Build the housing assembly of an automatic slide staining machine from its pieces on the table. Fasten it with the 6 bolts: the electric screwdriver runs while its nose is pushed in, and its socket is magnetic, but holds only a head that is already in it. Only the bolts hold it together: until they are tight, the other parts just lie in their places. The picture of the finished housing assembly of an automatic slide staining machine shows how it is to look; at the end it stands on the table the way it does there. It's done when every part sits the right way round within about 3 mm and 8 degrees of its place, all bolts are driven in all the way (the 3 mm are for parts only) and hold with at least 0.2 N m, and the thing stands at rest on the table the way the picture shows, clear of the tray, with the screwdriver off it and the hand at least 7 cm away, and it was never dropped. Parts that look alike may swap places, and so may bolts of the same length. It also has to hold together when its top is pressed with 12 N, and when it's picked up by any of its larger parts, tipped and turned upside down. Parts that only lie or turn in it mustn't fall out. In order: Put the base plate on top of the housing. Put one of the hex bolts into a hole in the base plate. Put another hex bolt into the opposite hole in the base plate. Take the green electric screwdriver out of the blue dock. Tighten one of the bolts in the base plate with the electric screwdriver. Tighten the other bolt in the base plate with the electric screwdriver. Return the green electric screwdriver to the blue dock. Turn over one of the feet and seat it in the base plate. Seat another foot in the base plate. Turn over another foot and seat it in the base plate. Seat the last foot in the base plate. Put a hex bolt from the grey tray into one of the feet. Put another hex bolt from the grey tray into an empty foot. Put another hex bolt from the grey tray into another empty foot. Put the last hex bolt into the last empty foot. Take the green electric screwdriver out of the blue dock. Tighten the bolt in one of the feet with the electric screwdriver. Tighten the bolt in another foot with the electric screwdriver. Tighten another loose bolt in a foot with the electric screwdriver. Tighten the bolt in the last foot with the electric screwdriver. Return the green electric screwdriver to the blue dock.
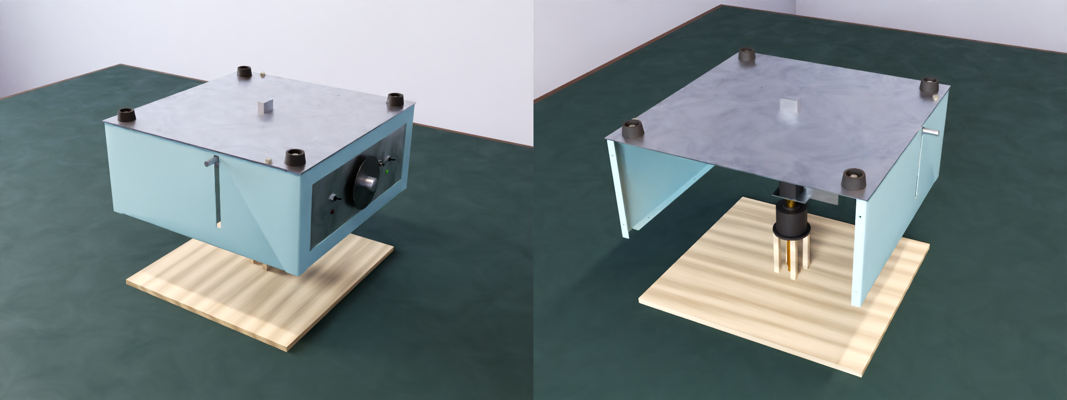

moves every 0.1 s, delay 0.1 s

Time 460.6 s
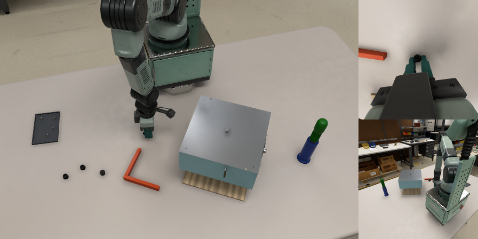C552 R474771446499600500496500600019e468631444

R500500500500500500497
R500500500
hold
R500500500500500500497
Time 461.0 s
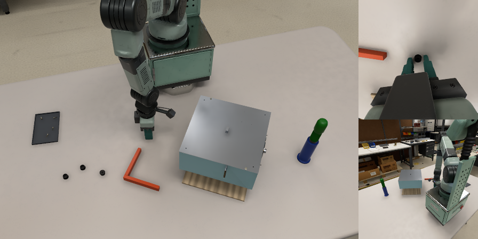C552 R474771446500600500496500600030e467631444

R500500500
hold
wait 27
R500499500500500500497
hold
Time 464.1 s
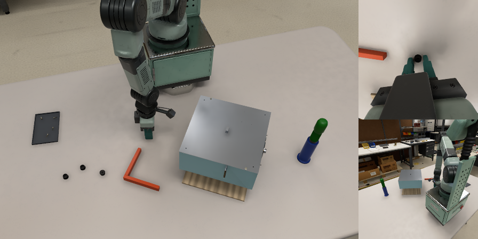C552 R474771446500600500496500600027e467631444

hold
R500500500500500500497
hold
R500500500500500500497
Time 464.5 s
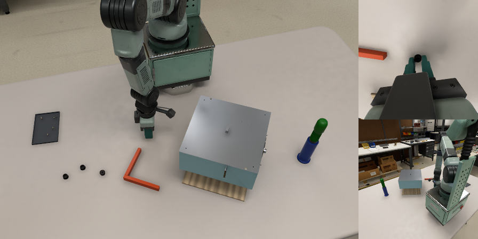C552 R474771446500600500496500600021e467631444

hold
R500500500500500500497
hold
R500500500500500500497
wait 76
R500499500
R500496500
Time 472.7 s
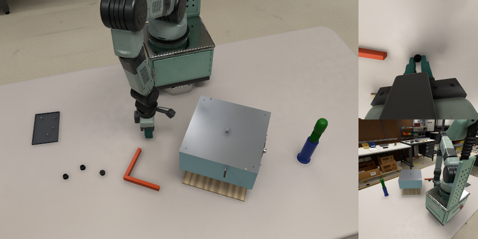C552 R474771446500600500496500600018e467631444

R501491499
R503481496
R506471493
R512461491
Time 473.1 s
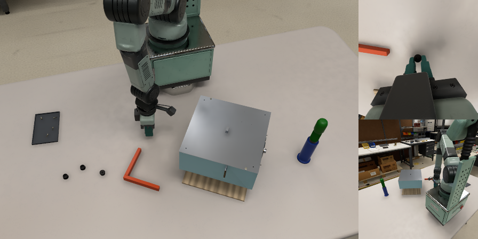C552 R475765445500600500496500600018e470627445

R518456491
R524452490500499500500
R527454491
R530454493
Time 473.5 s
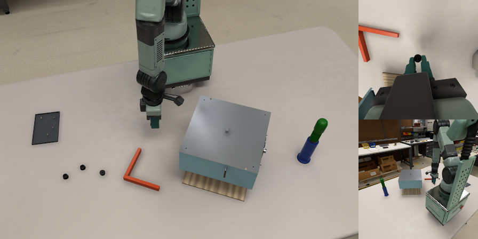C552 R483747442500600499496501600018e486611456

R533455495
R536456496501499500500
R538458498
R540460500
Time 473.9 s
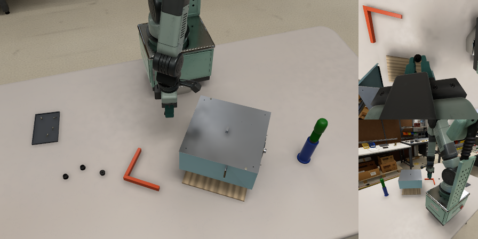C552 R497729440500600500495500600018e505598473

R541465504500499500500
R544471508
R544478511
R540486515
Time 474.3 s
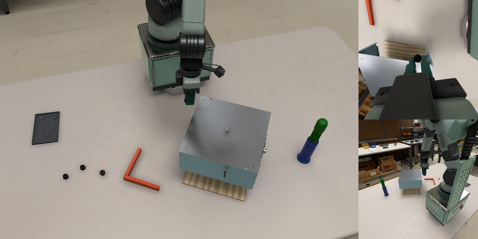C552 R514715442500600500494500600018e512592490

R532494516
R521501513
R512504508
hold
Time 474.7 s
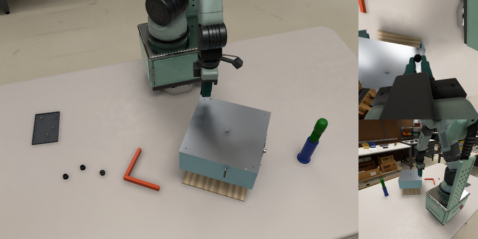C552 R526713447499600500494500600018e514590497

R501501501
hold
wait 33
R500503499
R500507499
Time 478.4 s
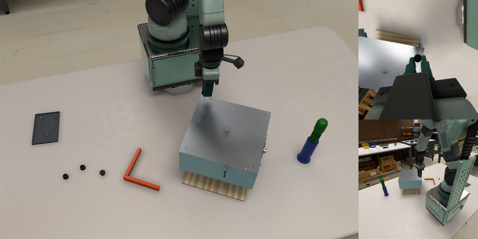C552 R526714448500600500494500600018e514590497

R501513499
R501517500
R500517500
R500512501
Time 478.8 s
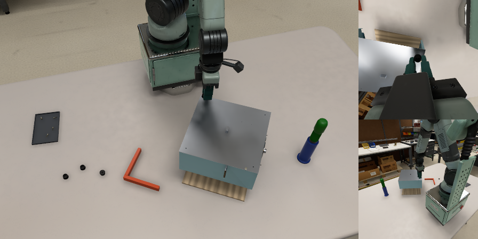C552 R527718448500600500494500600018e517592493

R500507501
R500504500
hold
R501500500500499499509
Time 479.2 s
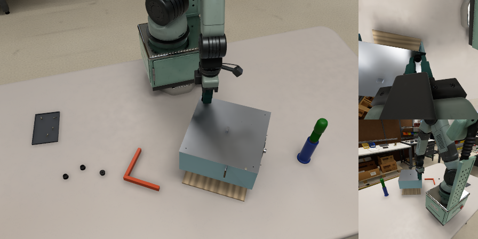C552 R526722448500600500494500600018e519594490

hold
R500500500500500500500
hold
hold
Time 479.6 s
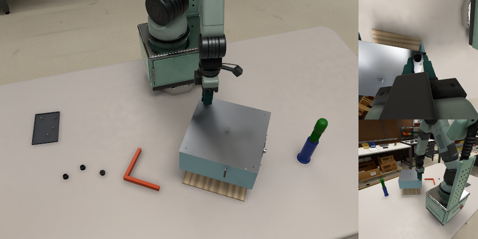C552 R527722448500600500493500600027e519594490

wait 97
R500499500
R500496500
R497492497
R491487493
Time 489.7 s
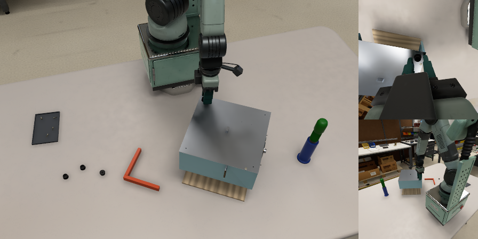C552 R526721448500600500493500600027e519593490

R483486488
R472488483
R462493479500500500505
R454501478
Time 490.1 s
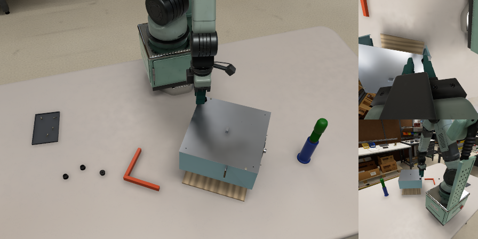C552 R518716442500600500493500600027e514592491

R451510480
R448515482
R448518484
R448520484e476513468
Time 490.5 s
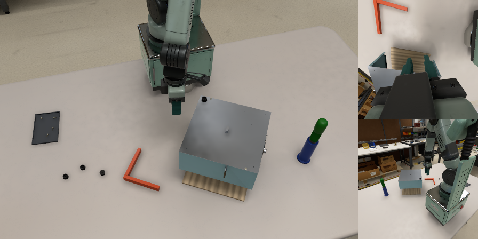C552 R498720434501600500493500600032e508594482

R449520484
R451520485
R451520485
R450520485
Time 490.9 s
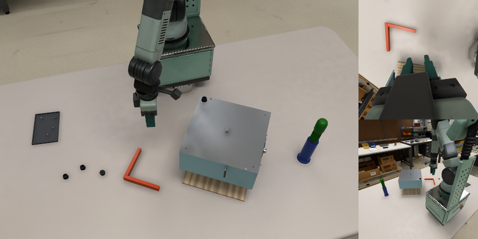C552 R477728428501600500493500600032e498600469

R450519485
R451519485
R452520484
R451521484
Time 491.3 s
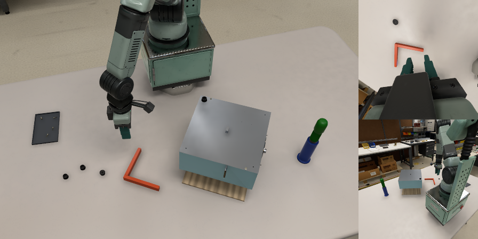C552 R456736421501600500493500600032e485608458

R450522485
R449523485
R451524485
R454526485
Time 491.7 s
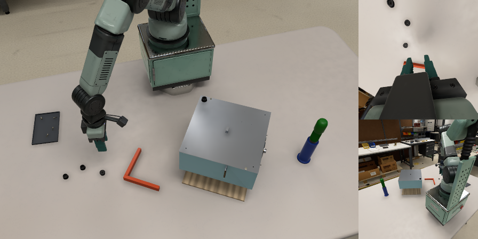C552 R436746415501600500493500600032e471620450

R458528487
R465528489
R473526492
R483520495
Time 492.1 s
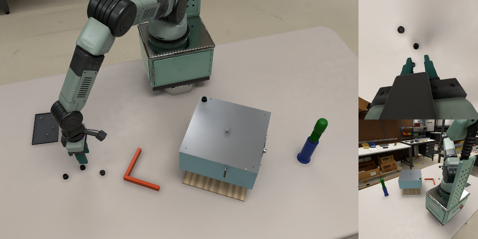C552 R420757410501600500493500600032e459634445

R491513497
R497506499
R499502500
hold
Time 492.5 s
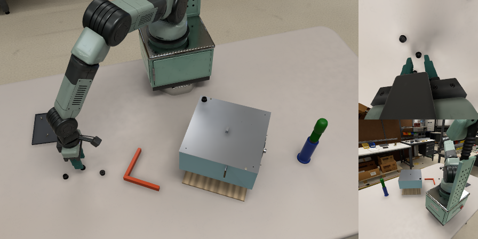C552 R416762409501600500493500600032e455640444

hold
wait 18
R500501500500500500497
R500503500
R501507500
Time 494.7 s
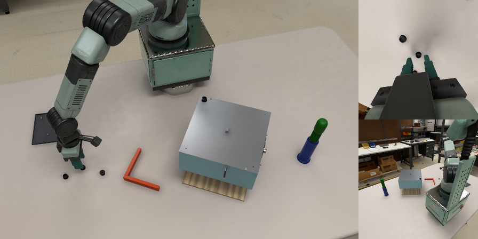C552 R416762409500600500493500600032e455640444

R501512501
R501515501
R500516501
R500514500
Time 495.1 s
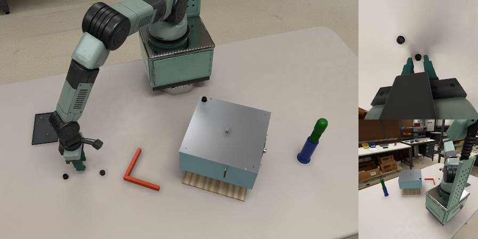C552 R417767409501600500493500600029e454643443

R500511500500500501503
R500506499
R500503499500500500497
R500501500
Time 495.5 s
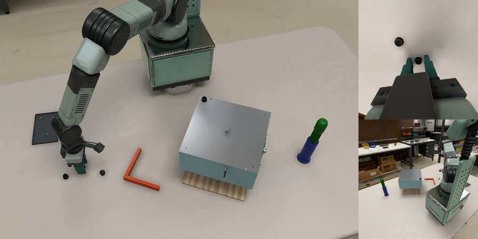C552 R417771409500600500493500600032e454647442

hold
R500500500500500500497
R500500500
R500500500500500500497
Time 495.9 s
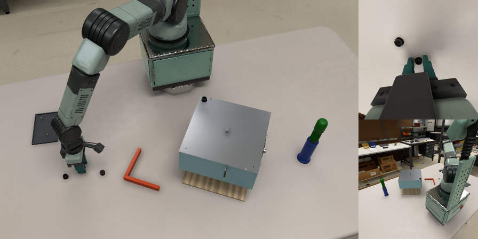C552 R417771409500600500493500600027e454647442

hold
R500500500500500500497
hold
R500500500500500500497
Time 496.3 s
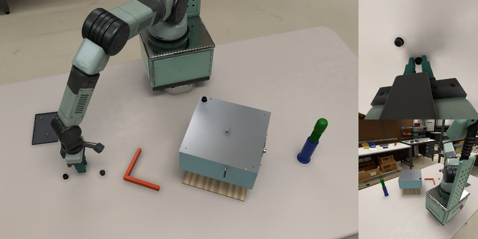C552 R417771409500600500493500600021e454647442

hold
R500500500500500500497
hold
R500500500500500500497
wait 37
R500497501
R501493501
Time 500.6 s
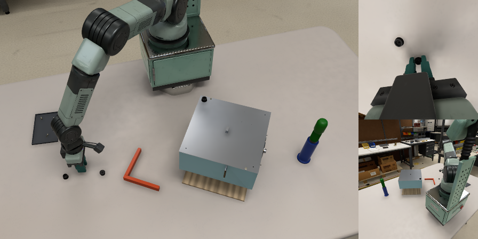C552 R417771409500600500493500600018e454647442

R506485499
R512477497
R521469497
R530464497
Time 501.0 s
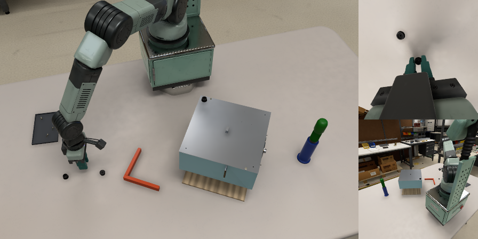C552 R420764409500600500493500600018e456642442

R539463496
R544464495
R546467494
R547469494
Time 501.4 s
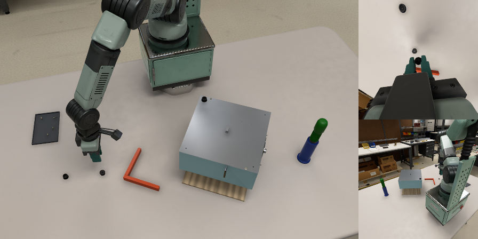C552 R436748407500600499493501600018e469628445

R549471494
R549470493
R549470493
R547470494
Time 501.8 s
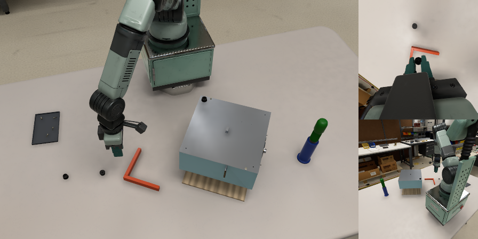C552 R456736404500600500493500600018e484618449

R549470494
R549470494
R550470494
R549471495
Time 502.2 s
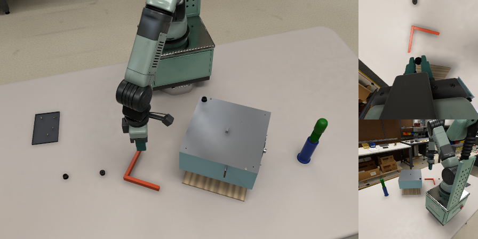C552 R476724402500600500493500600018e498610456

R549475494
R551478494
R546487495
R541493495
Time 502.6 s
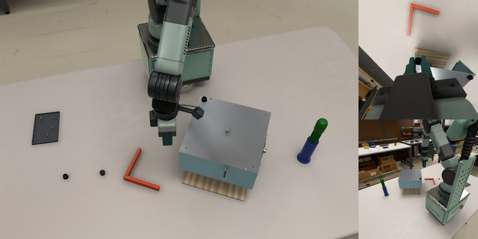C552 R496714400500600500493500600018e509606463

R530499496
R518502497
R509503499
hold
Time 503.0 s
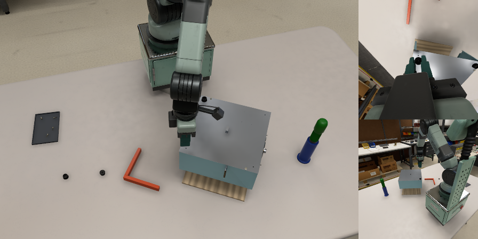C552 R507713398500600500493500600018e515607464

hold
hold
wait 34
R501503499
R501508499
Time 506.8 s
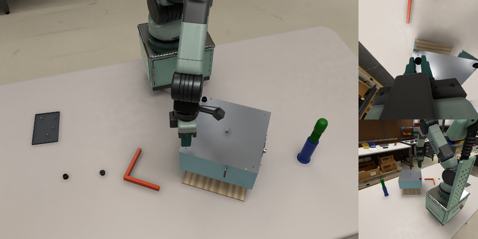C552 R508714398500600500493500600018e515607464

R501513500
R500517500
R500516500
R500512500
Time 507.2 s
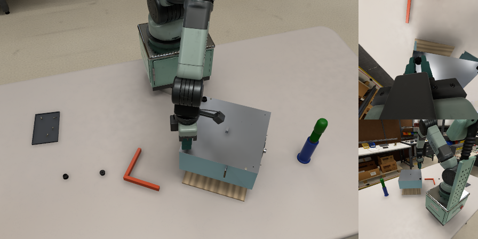C552 R508718398500600500493500600018e516609462

R500506500
R500504500
hold
R500501500500500500509
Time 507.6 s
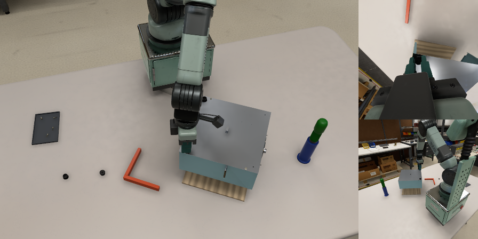C552 R508722398500600500493500600018e516610460

R500500500
hold
hold
hold
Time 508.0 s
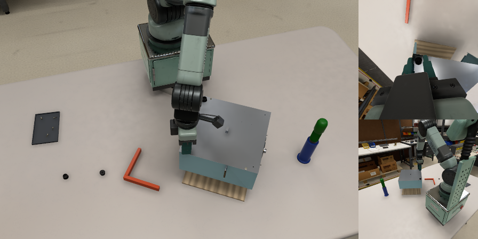C552 R508722398500600500493500600027e516611460

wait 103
R500498500
R499495500
R494490500
R487488500500500500505
R476490500
